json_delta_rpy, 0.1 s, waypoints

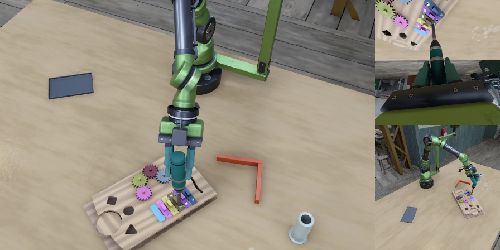R 487 167 201, 54 17 -82, -30 95 0, 37. Camera 936 397 993, -57 -26 -78, -42 91 0

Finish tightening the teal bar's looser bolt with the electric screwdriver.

{"arm": {"position": {"x": 1.9, "y": 3.1, "z": -3.0}, "rotation": {"roll": 0.2, "pitch": 0.1, "yaw": 0.0}, "grip": 0.00}}
